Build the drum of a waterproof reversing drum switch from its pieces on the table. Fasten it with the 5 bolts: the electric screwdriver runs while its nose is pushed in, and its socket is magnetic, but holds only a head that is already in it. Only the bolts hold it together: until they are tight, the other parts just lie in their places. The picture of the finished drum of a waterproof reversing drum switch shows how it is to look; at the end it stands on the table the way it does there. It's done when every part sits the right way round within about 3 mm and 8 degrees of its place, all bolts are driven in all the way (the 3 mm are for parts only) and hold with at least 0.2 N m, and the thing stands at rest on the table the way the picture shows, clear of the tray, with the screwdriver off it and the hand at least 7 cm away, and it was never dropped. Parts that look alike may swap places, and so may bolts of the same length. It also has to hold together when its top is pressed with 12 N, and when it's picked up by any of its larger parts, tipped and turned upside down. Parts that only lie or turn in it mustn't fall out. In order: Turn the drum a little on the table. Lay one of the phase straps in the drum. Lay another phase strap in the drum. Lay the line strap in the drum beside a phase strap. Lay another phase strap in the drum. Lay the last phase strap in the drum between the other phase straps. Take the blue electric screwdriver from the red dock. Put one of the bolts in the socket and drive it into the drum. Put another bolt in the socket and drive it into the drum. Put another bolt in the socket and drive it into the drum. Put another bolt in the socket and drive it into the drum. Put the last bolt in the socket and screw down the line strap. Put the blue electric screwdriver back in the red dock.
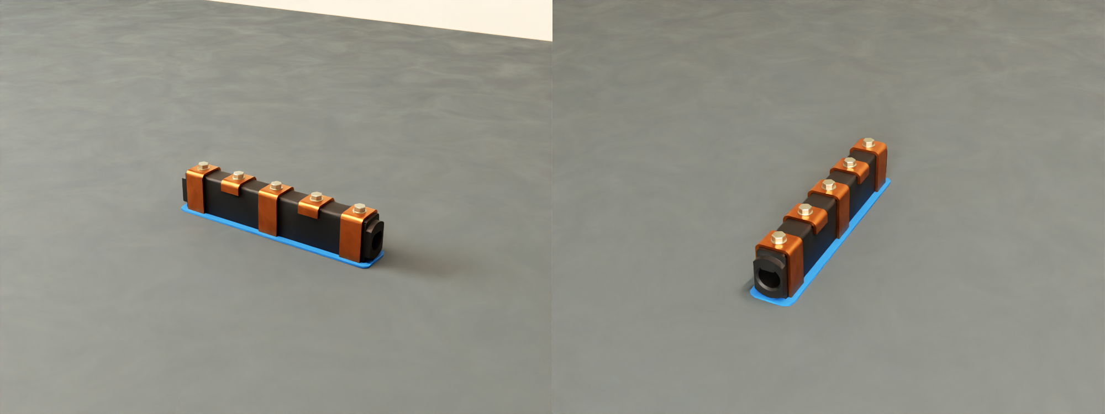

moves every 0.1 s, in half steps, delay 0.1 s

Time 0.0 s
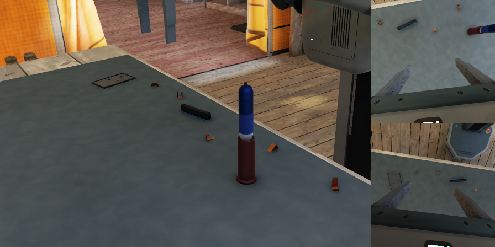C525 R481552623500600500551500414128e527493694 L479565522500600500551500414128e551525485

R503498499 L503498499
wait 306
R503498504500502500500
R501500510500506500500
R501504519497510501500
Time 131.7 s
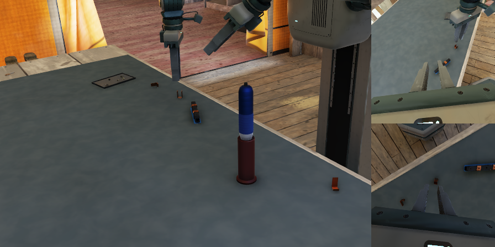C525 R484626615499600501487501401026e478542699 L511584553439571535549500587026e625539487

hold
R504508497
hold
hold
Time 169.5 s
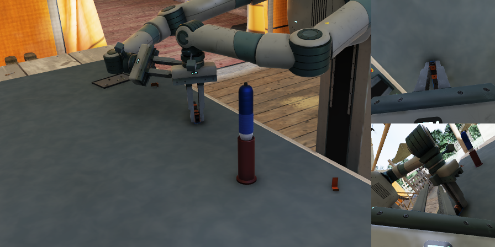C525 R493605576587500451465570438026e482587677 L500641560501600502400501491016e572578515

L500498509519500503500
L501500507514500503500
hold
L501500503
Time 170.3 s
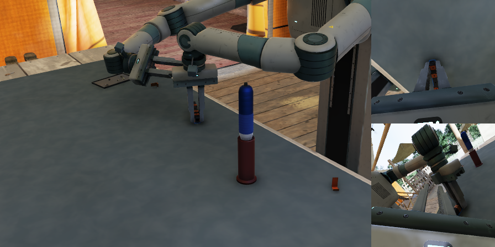C525 R493605576587500451465570438026e482587677 L500642561499599511400500491016e574580513

hold
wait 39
R502498501500500500505 L502502501500500500510
R502498505498502504500
R499500513494504511500
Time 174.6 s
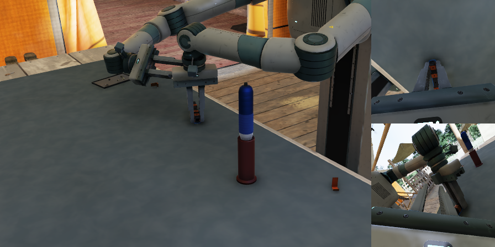C525 R493605576587500451465570438031e482587677 L500642561499599511400500491027e574580513

R498502524488508521500e490484547
R494506536484512533500 L502498501e496494503
R492510548480518548500 L502488501
R490514560476520560500 L502478501
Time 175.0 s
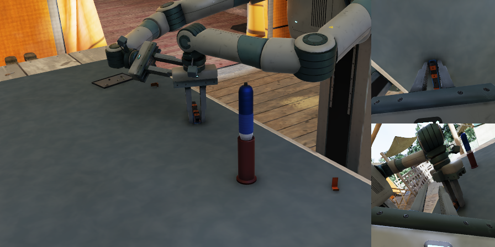C525 R492606580584508446453561436031e481585685 L500642561499599511400500491026e574580513

R488514571474518572500 L503462499
R487516577475516580500 L504452497
R486516579477512583500 L504454497
R485518578481508585500 L503462499
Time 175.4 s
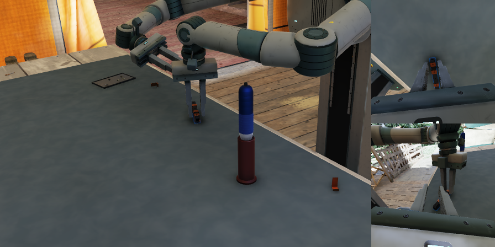C525 R490609592569531435428526436031e480578708 L500636561499599511400500491026e574577512

R485520578484504587500
R483520577487500586500
R483520577491498586500 L503496499
R483518577498494588500e535450590
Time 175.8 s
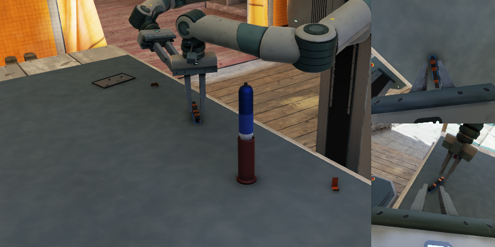C525 R486613605546553429425481437031e484571730 L500633561499599511400500491026e574575512

R483518577502492588500
R482516575507488588500
R482522575513486585500
R480522574517484585500
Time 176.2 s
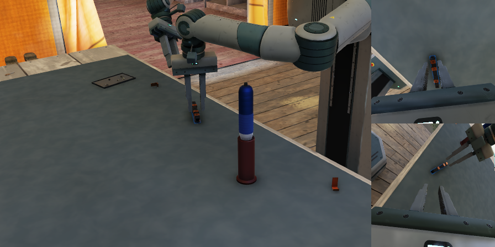C525 R483616618517570430447447434031e491563746 L500632561499599511400500491026e574574512

R478524573523482583500
R477526572528482582500
R475526571534480580500
R476528569537480577500
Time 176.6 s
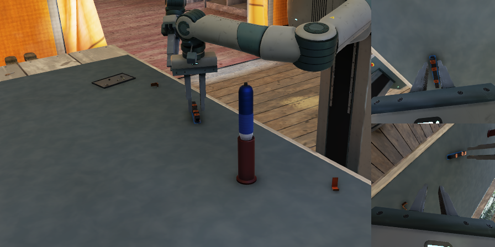C525 R478622632483580442488440421031e496560755 L500632561499599511400500491026e574574512

R474528568543480576500e497502496
R471528566546482573500
R467530560551482569500
R465534551552484563500
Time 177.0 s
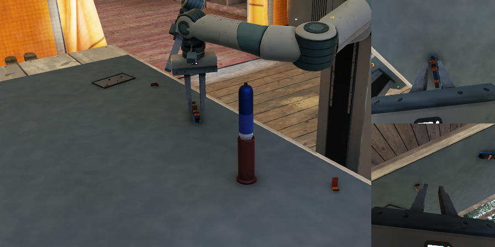C525 R473627643454579458519463409031e496561754 L500632561499599511400500491026e574574512

R467536539549486552500e465522444
R471534523543490542500
R478524511532494529500
R485514503523496520500
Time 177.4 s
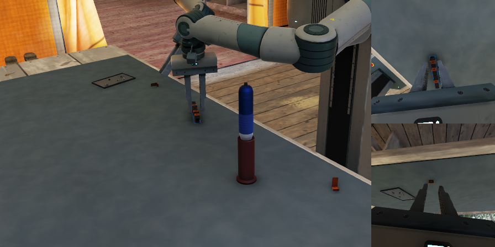C525 R468632648438573472532491406031e492564748 L500633561499599511400500491026e574575512

R493508501
hold
hold
hold
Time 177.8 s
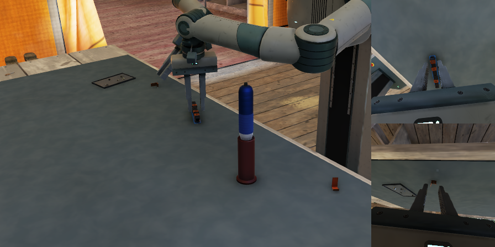C525 R466634648433571477533500406031e489566743 L500632561499599511400500491026e573575512

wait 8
R501500498
R495506497
R488516493
R480522491
R476526489
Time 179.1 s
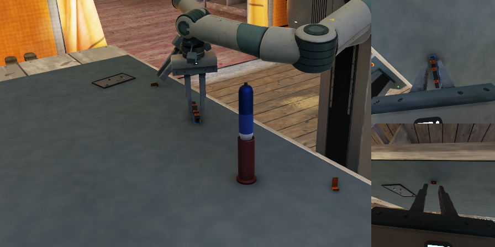C525 R465635648433571477533500406031e489566742 L500632561499599511400500491026e574575512

R478524490
R483518493
hold
hold
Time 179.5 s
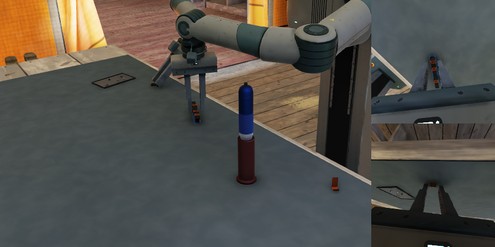C525 R461639646433571477533500406031e488568741 L500632561499599511400500491026e574575512

hold
R503500499502500501483
hold
hold
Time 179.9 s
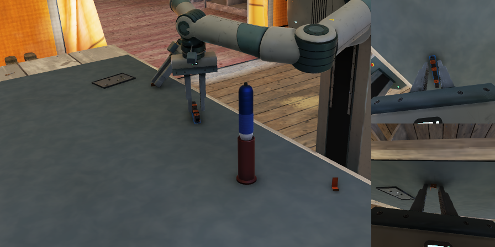C525 R461640646433571477533501406018e488568741 L500632561499599511400500491026e574575512

R501498498
hold
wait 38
R503492499
R503476499
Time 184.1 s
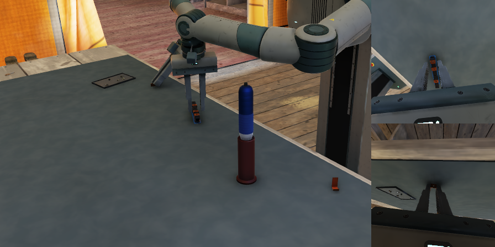C525 R460640646433571477533501406016e488568740 L500632561499599511400500491026e573575512

R504460497495502497500
R506444494488506493500
R512438482475514484500
R524440461458524472500e502476508
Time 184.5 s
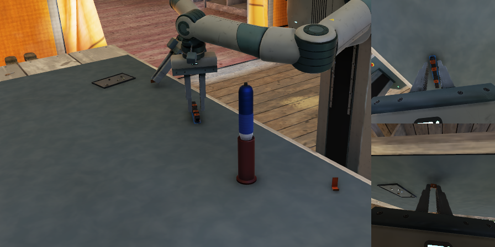C525 R461635646434571476532498405016e488566742 L500632561499599511400500491026e574575512

R536444438444534460500
R547452423437540452500
R555462412437544445500
R559470405439544441500
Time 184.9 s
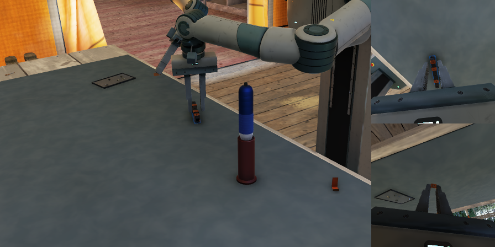C525 R466626637444576466512467406016e489563742 L500632561499599511400500491026e573575512

R561478401442546439500e481514460
R560482403447546434500
R559488405449546431500
R558492406453548428500
